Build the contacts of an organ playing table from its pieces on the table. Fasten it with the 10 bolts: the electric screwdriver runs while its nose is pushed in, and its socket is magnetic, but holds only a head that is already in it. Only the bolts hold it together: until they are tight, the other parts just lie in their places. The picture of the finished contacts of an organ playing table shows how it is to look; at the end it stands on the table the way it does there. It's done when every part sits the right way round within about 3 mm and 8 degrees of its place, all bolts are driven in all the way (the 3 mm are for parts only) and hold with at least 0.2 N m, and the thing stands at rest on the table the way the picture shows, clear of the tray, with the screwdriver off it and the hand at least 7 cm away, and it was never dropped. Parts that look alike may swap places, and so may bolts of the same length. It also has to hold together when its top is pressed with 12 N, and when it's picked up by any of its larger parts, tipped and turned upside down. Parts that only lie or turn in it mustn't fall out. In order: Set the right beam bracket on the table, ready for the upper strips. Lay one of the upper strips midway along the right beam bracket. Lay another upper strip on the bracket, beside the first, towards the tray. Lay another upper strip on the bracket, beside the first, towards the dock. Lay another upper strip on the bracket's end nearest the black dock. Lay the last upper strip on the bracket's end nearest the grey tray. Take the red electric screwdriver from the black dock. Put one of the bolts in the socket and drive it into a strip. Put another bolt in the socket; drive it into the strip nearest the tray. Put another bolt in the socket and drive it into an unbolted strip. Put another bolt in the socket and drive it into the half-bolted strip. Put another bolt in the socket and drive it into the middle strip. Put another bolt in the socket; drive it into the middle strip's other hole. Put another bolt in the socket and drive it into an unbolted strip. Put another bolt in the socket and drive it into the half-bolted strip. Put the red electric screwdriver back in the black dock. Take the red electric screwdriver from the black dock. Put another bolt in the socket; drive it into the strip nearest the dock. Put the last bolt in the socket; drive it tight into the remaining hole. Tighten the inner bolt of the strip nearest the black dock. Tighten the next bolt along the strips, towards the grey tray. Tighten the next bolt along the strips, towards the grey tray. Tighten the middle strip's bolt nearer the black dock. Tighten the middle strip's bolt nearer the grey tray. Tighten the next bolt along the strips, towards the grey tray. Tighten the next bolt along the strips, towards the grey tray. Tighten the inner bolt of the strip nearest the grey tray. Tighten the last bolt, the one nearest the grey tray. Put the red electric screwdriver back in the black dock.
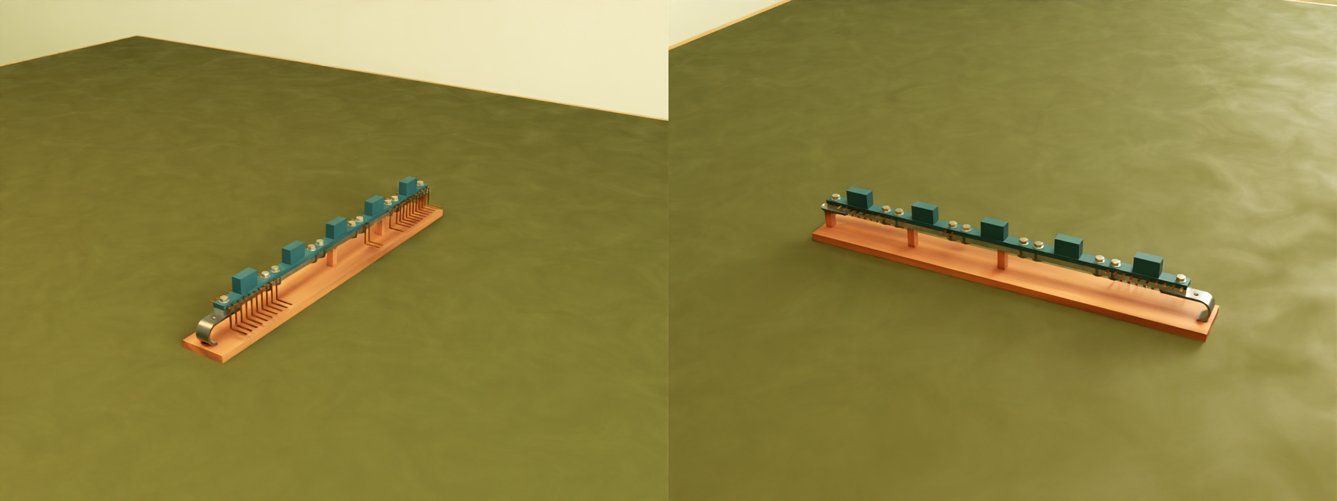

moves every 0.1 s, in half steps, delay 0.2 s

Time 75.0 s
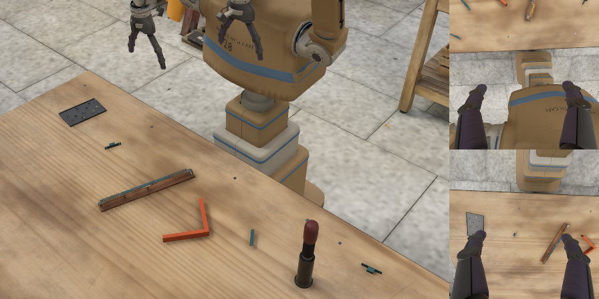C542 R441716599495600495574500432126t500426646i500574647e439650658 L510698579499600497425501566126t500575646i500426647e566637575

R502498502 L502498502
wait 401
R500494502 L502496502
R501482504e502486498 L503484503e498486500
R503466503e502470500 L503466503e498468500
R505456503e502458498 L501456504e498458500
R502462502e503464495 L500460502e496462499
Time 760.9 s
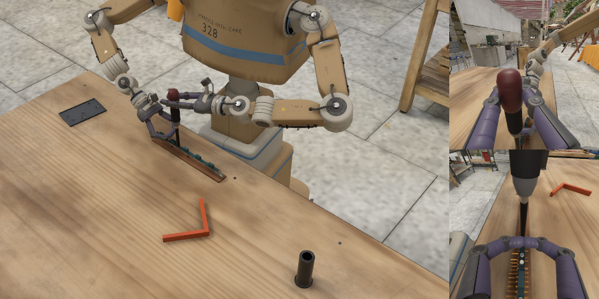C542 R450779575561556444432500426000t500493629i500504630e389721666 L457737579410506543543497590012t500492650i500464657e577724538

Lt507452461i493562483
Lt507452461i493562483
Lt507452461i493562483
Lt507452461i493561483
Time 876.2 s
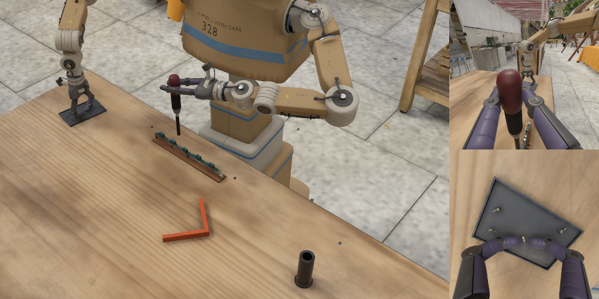C542 R373791631505600497541500591014t500484630i500515630e382691671 L459723578410506543543498590011t500491650i500464657e579717535

Lt509453461i491560484
Lt509450457i491560484
Rt500506500i500495500 Lt509452459i491560484
Lt509453462i491560484
Rt500505500i500495500 Lt509451458i491560484
Rt500504500i500495500 Lt509453461i491560484
Ri500495500 Lt509453462i491560484
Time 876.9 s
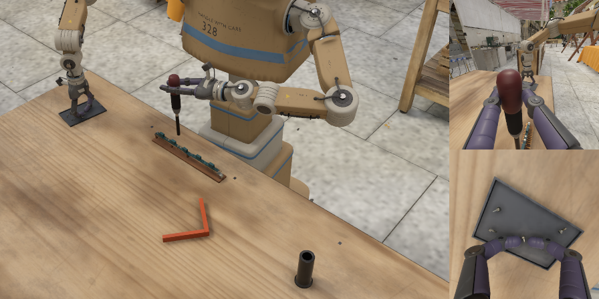C542 R373791631505600497541500591007t500489630i500512630e382691671 L459723578410506543543498590011t500491650i500464657e579717535

Rt500503500i500495500 Lt509451458i491560484
Rt500504500i500496500 Lt509453461i491560484
Rt500501499i500497498 Lt509450456i491560484
Rt500502498i500495497 Lt509451458i491560484
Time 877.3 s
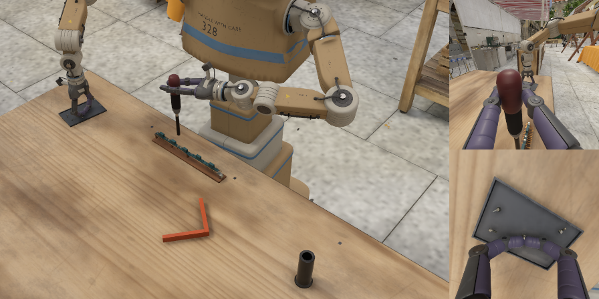C542 R373791631505600497541500591000t500492630i500507631e382691671 L459723578410506543543498590011t500491650i500464657e579717535

Ri500495496 Lt509453461i491560484
Rt500503498i500494497 Lt509451458i491560484
Lt509453461i491560484
Lt509450457i491560484
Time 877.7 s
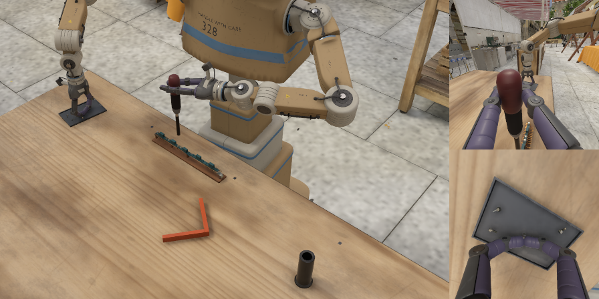C542 R373791631505600497541500591000t500493630i500506630e382691671 L459723578410506543543498590011t500491650i500464657e579717535

Lt509452459i491560484
Ri500495497 Lt509453462i491560484
Lt509451458i491560484
Lt509453461i491560484
Lt509453462i491560484
Lt509451458i491560484
Lt509453461i491560484
Lt509450456i491560484
Lt509451458i491560484
Lt509453461i491560484
Lt509451458i491560484
Lt509453461i491560484
Lt509450457i491560484
Lt509452459i491560484
Lt509453462i491560484
Lt509451458i491560484
Lt509453461i491560484
Lt509453462i491560484
Lt509451458i491560484
Lt509453461i491560484
Lt509450456i491560484
Lt509451458i491560484
R502496502 Lt509453461i491560484
R502492502 Lt509451458i491560484
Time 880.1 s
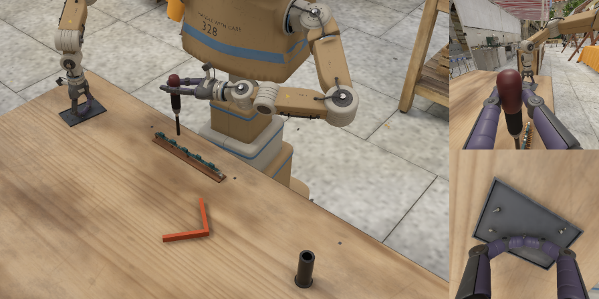C542 R373791631505600497541500591000t500493630i500506631e382691671 L459723578410506543543498590011t500491650i500464657e579717535

R502484502498502500500 Lt509453461i491560484
R508476500496512499500 Lt509450457i491560484
R516472497493524495500 Lt509452459i491560484
R523476493485544489500 Lt509453462i491560484
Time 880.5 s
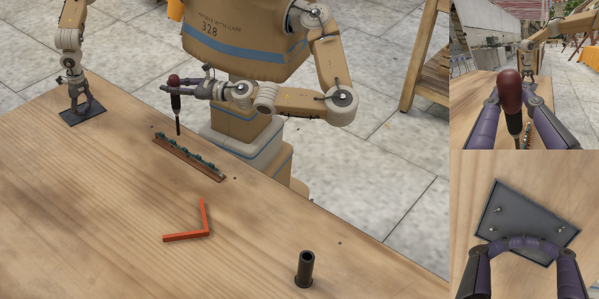C542 R374789631505600496543501590000t500493630i500506631e382691672 L459723578410506543543498590011t500491650i500464657e579717535

R532482487480562484500 Lt509451458i491560484
R538486486479574476500 Lt509453461i491560484
R541486483477580470500 Lt509453462i491560484
R541488483480582465500 Lt509451458i491560484
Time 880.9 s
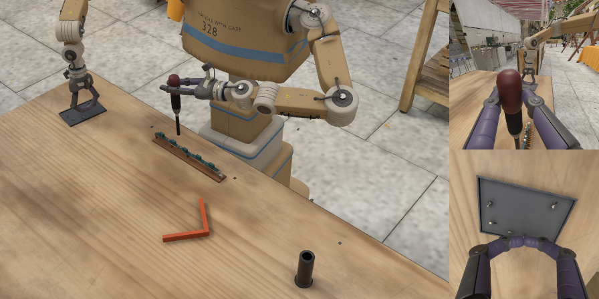C542 R380785628510598483572505569000t500493630i500506631e381690680 L459723578410506543543498590011t500491650i500464657e579717535

R541490483481580461500 Lt509453461i491560484
R543490483485578456500 Lt509450456i491560484
R542488485486574454500 Lt509451458i491560484
R542488485487572450500 Lt509453461i491560484
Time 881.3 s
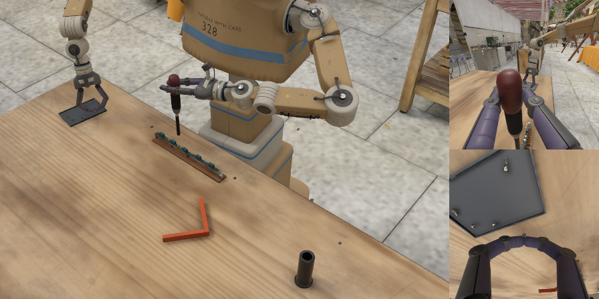C542 R389783622518590461598489518000t500493630i500506631e382694691 L459723578410506543543498590011t500491650i500464657e579717535

R542490485488570445500 Lt509451458i491560484
R541492483491568440500e507510525 Lt509453461i491560484
R543490483494566436500 Lt509452459i491560484
R543490483496562433500 Lt509452460i491560484
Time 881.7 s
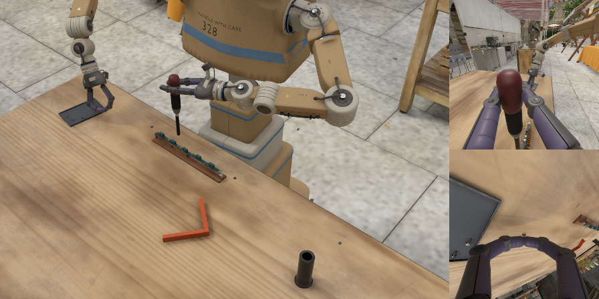C542 R396779616524579443584454471000t500493630i500506631e384698700 L459723578410506543543498590011t500491650i500464657e579717535

R544492485497560429500 Lt509454462i491560484
R543490483497554427500 Lt509452459i490560484
R543490483498550425500 Lt509453462i490560484
R543492483502546424500 L500496502t509451459i490560484
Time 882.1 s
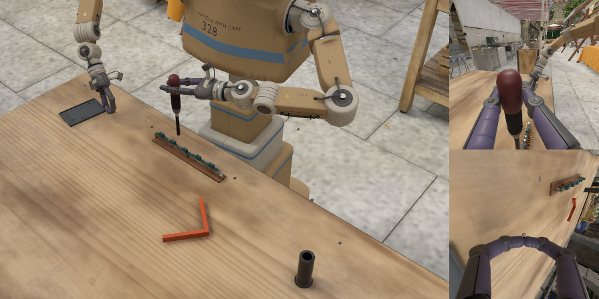C542 R402777611530564430533424444000t500493630i500506631e385700704 L459723578410506543543498590011t500491650i500464657e579717535

R543492483504542422500 L497496505t509452460i490560484
R543492483503536420500 L481496516t509452460i490560484
R543492483505532417500i500495497 L462496531t509453462i490560484
R543492481506528415500 L442498543t509453461i490560484
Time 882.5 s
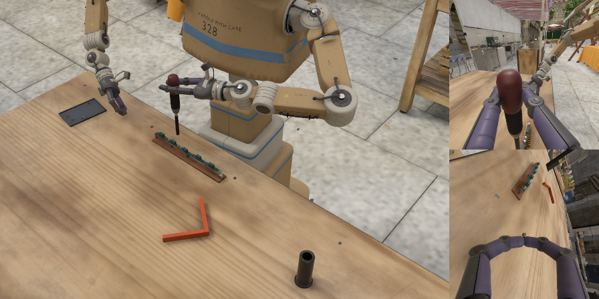C542 R408776607537547420470424442000t500493630i500506630e386706705 L458723579410506543543498590011t500491650i500464657e578717535

R545492482508526412500e511556477 L425498553t509451458i490560484
R543492483508520412500 L418496558t509453461i490560484
R541492481507514419500 L418494558t509450457i490560484e401508523
R536492478505508438500 L424494557t509451458i490560484
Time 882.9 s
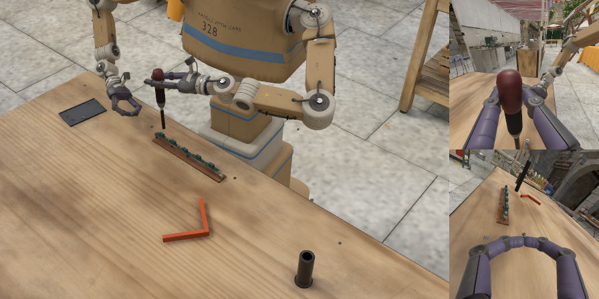C542 R415777604543526414422463450000t500493630i500506630e388716702 L444723588410506544543497590011t500491650i500464657e564721537

R532492477503504456500 L430496554t509453462i490560484
R523494481501502477500 L448498542t509451458i490560484
R513496485 L465496528t509452460i490560484
L486496513t509453461i490560484e477494507
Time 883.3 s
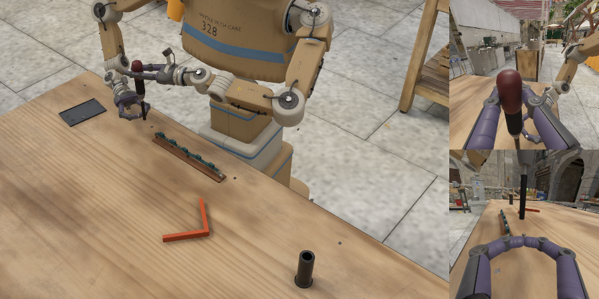C542 R421777599547510412412499453000t500493630i500506630e392726698 L427723600410506544544498590011t500491650i500464657e545723542

L497496505t509452459i490560484
R502498500 Lt509452460i490560484
Lt509453461i490560484
Lt509451458i490560484
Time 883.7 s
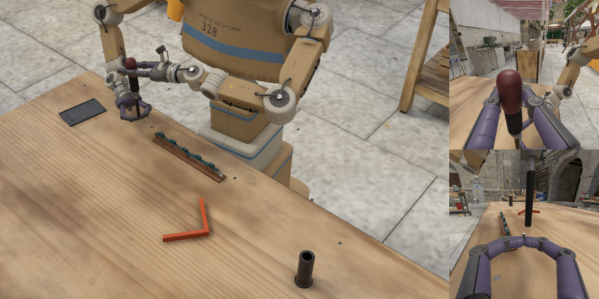C542 R422777598547510412412501453000t500493630i500506630e393727697 L424723602410506543543498590011t500491650i500464657e539723545

Lt509453461i490560484
L504496501t509452459i490560484
Lt509452460i490560484
Lt509453461i490560484
Lt509451458i490560484
Lt509453461i490560484
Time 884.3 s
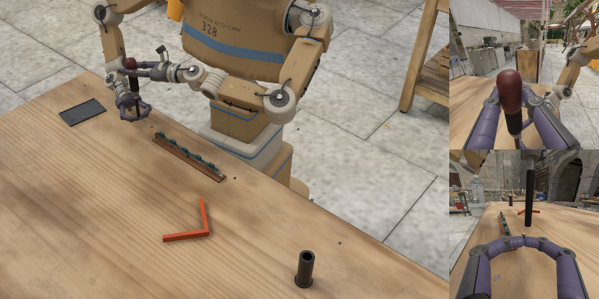C542 R422777598547510412412500453000t500493630i500506630e393727696 L424723602410506543543498590011t500491650i500464657e539723545

Lt509452459i490560484
Lt509452460i490560484
Lt509453461i490560484
Lt509451458i490560484
Lt509453461i490560484
Lt509452459i490560484
Lt509452460i490560484
Lt509453461i490560484
Lt509451458i490560484
Lt509453461i490560484
Lt509452459i490560484
Lt509452460i490560484
Lt509453461i490560484
Lt509451458i490560484
Lt509453461i490560484
Lt509452459i490560484
Lt509452460i490560484
Lt509453461i490560484
Lt509451458i490560484
Lt509453461i490560484
Lt509452459i490560484
Lt509452460i490560484
Lt509453461i490560484
Lt509451458i490560484
Lt509453461i490560484
Lt509452459i490560484
Lt509452460i490560484
Lt509453461i490560484
Lt509451458i490560484
Lt509453461i490560484
Lt509452459i490560484
Lt509452460i490560484
Lt509453461i490560484
Lt509451458i490560484
Lt509453461i490560484
Lt509452459i490560484
Lt509452460i490560484
Lt509453461i490560484
Lt509451458i490560484
Lt509453461i490560484
Lt509452459i490560484
Lt509452460i490560484
Lt509453461i490560484
Lt509451458i490560484
Lt509453461i490560484
Lt509452459i490560484
Lt509452460i490560484
Lt509453461i490560484
Lt509451458i490560484
Lt509453461i490560484
Lt509452459i490560484
Lt509452460i490560484
Lt509453461i490560484
Lt510451458i490560484
Lt509453461i490560484
Lt509452459i490560484
Lt509452460i490560484
Lt509453461i490560484
Lt510451458i490560484
Lt509453461i490560484
Lt509452459i490560484
Lt509452460i490560484
Lt509453461i490560484
Lt510451458i490560484
Lt509453461i490560484
Lt509452459i490560484
Lt509452460i490560484
Lt509453461i490560484
Lt510451458i490560484
Lt509453461i490560484
Lt509452459i490560484
Lt509452460i490560484
Lt509453461i490560484
Lt510451458i490560484
Lt509453461i490560484
Rt500503499 Lt509452459i490560484
Lt509452460i490560484
Lt509453461i490560484
Lt510451458i490560484
Lt509453461i490560484
Lt510452459i490560484
Ri500494496 Lt509452460i490560484
Lt509453461i490560484
Lt510451458i490560484
R504496499 Lt509453461i490560484
R503494497500502500500 Lt510452459i490560484
R504494491500504500500 Lt509452460i490560484
R503494487500506500500 Lt509453461i490560484
R503494487500508500500 Lt510451458i490560484
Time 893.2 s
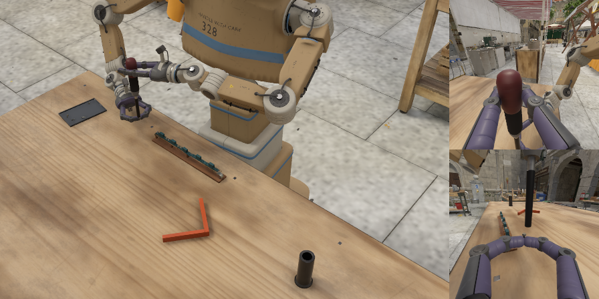C542 R422777598546510412411500454000t500493630i500506631e393728696 L424723602410506543543498590011t500491650i500464657e539723545

R504492489500508500500 Lt509453461i490560484
R502490491 Lt510452459i490560484
R501492494500502502500 Lt509452460i490560484
R502494498 Lt509453461i490560484
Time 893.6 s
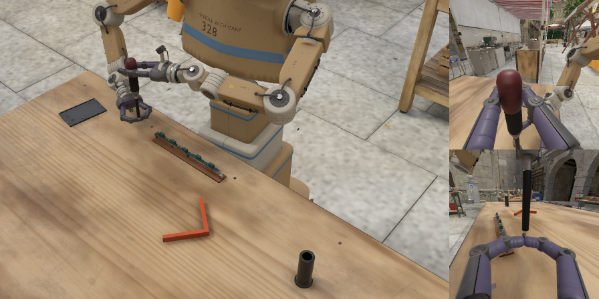C542 R422776595542510410409501458000t500493630i500506631e393728696 L424723602410506543543498590011t500491650i500464657e539723545

Lt510451458i490560484
Lt509453461i490560484
Lt510452459i490560484
Lt509452460i490560484
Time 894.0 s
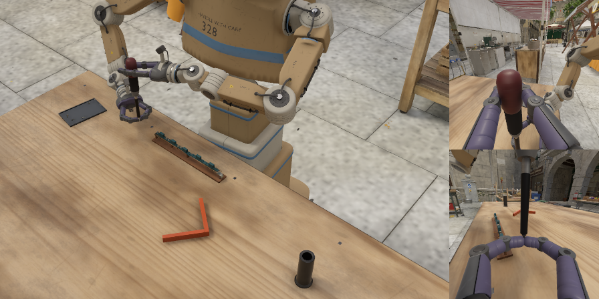C542 R422776594541510409409500459000t500493630i500506631e393728696 L424723602410506543543498590011t500491650i500464657e539723545

Lt509453461i490560484
Lt510451458i490560484
Lt509453461i490560484
Lt510452459i490560484
Lt509452460i490560484
Lt509453461i490560484
Lt510451458i490560484
Lt509453461i490560484
R502496502 Lt510452459i490560484
R502492502 Lt509452460i490560484
Lt509453461i490560484
R502494500 Lt510451458i490560484
Lt509453461i490560484
Lt510452459i490560484
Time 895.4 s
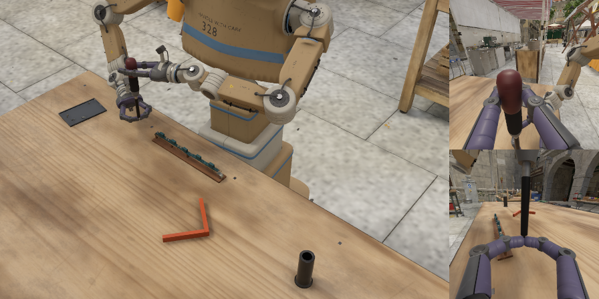C542 R422775594541510409409500459000t500493630i500506631e393728696 L424723602410506543543498590011t500491650i500464657e539723545

L502494502t509452460i490560484
L504490501t509453461i490560484
L504486501t510451458i490560484
L504480499500500500500t509453461i490560484
Ri500495497 L502484502t510452459i490560484
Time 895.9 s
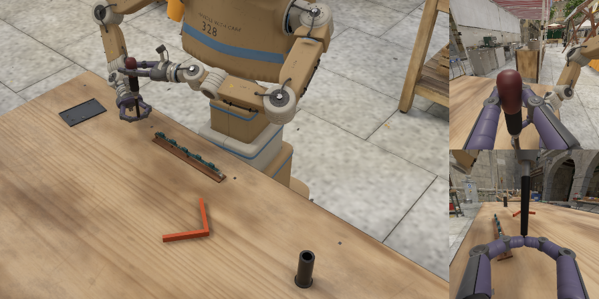C542 R422775594541510409409500459000t500493630i500506631e393728696 L424723602410506543543498590011t500491650i500464657e539722545

Rt500502499i500496498 Lt510452460i490560484
Lt509453461i490560484
L504496499t510451458i490560484
Lt509453461i490560484
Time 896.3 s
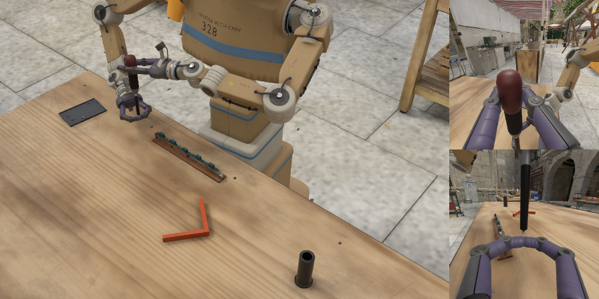C542 R422775594541510409409500459000t500494630i500504630e393728696 L424721602410506543543497590011t500491650i500464657e538721544

Lt510452459i490560484
Lt510452460i490560484
Lt509453461i490560484
Lt510451458i490560484
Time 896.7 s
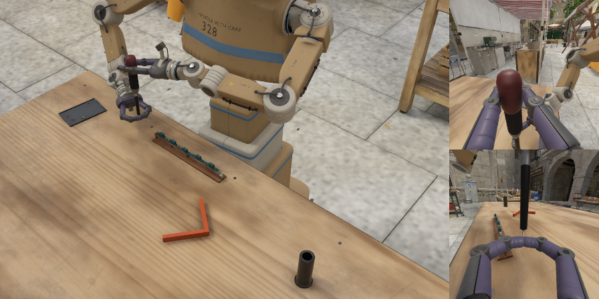C542 R422775594541510409409500459000t500494630i500504630e393728696 L424721602410506543543497590011t500491650i500464657e538721544

Lt509453461i490560484
Lt510452459i490560484
Lt510452460i490560484
Lt509453461i490560484
Lt510451458i490560484
Lt509453461i490560484
Lt510452459i490560484
Lt510452460i490560484
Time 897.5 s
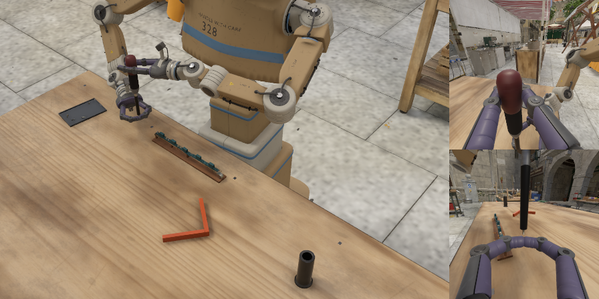C542 R422775594541510409409500459000t500494630i500504630e393728696 L424721602410506543543497590011t500491650i500464657e538721544

Lt509453461i490560484
Lt510451458i490560484
R504498499 L509496496t509453461i490560484
R506498499 L520494488t510452459i490560484
R520498490507496505500 L539496473t510452460i490560484
R539498473515492511500 L560500456t509453461i490560484
R561496458520486516500 L578504443t510451458i490560484e585492468
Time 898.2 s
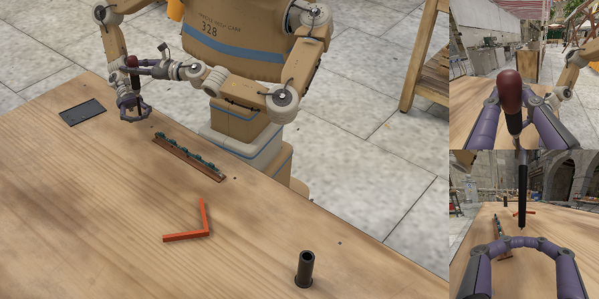C542 R423775594541511409409500459000t500494630i500504630e393728696 L426720600410506543543497590011t500491650i500464657e540721543

R575496449525480519500 L585510437t509453461i490560484
R586496441529474520500 L588514434t510452459i490560484
R587498439529472522500e487480399 L585516437500502498500t510452460i490560484
R586498441529472520500 L581514440t509453461i490560484
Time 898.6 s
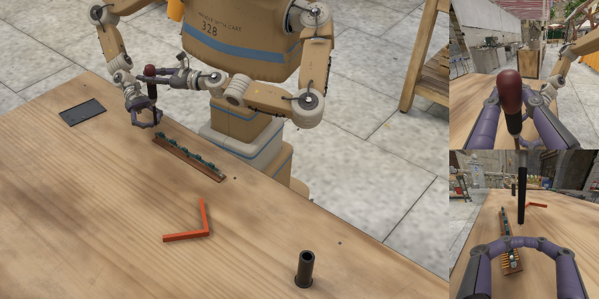C542 R436775584549529418414497448000t500494630i500504630e390725689 L442723588410506543543497590011t500491650i500464657e557720538

R584500441528472517500 L583516439t510451458i490560484e595480496
R573504450521476514500 L575518447500500500500t509453461i490560484
R559508461516480509500 L559522459t510452459i490560484
R540512475511486506500 L537520474t510452460i490560484
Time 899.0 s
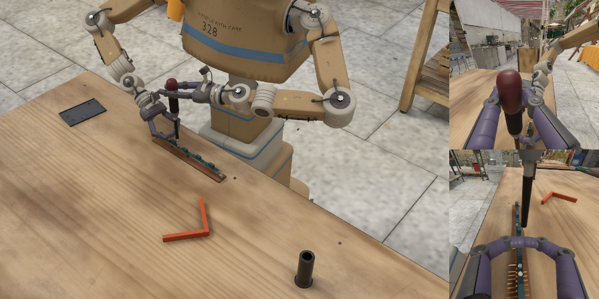C542 R454776571558550436427498432000t500494630i500504630e390722667 L459726575410507543543497590011t500491650i500464657e577718536

R520510488 L518514488t509453461i490560484
R507506496 L507508496t510451458i490560484
Lt509453461i490560484
L500498502t510452459i490560484
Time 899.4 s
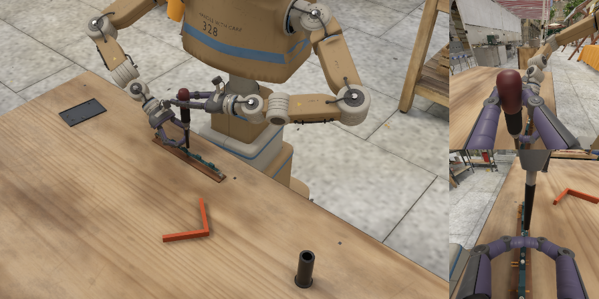C542 R461779566561556444432500426000t500494630i500504630e394721654 L466731570410507543543497590011t500491650i500464657e587717537

R500498502 Lt510452460i490560484
Lt509453461i490560484
Lt510451458i490560484
Lt509453461i490560484
Lt510452459i490560484
Lt510452460i490560484
Lt509453461i490560484
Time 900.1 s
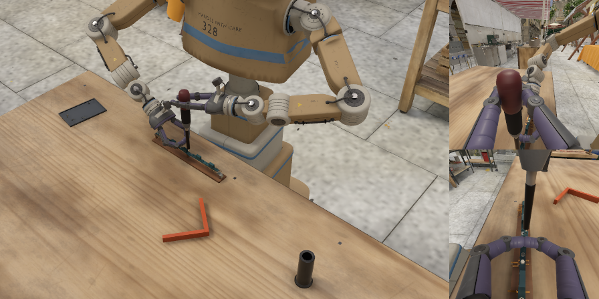C542 R461779566561556444432500426000t500494630i500504630e395722653 L466731570410507543543497590011t500491650i500464657e587717537

Lt510451458i490560484
Lt509453461i490560484
Lt510452459i490560484
Lt510452460i490560484
Lt509453461i490560484
Lt510451458i490560484
Lt509453461i490560484
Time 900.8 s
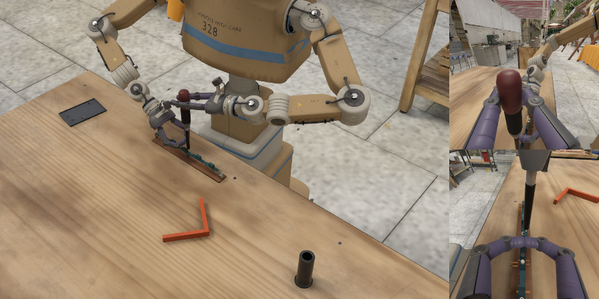C542 R461779566561556444432500426000t500494630i500504630e395722653 L466731570410507543543497590011t500491650i500464657e587717537

Lt510452459i490560484
Lt510452460i490560484
Lt509453461i490560484
Lt510451458i490560484
Lt509453461i490560484
Lt510452459i490560484
Lt510452460i490560484
Lt510453461i490560484
Lt510451458i490560484
Lt510453461i490560484
Lt510452459i490560484
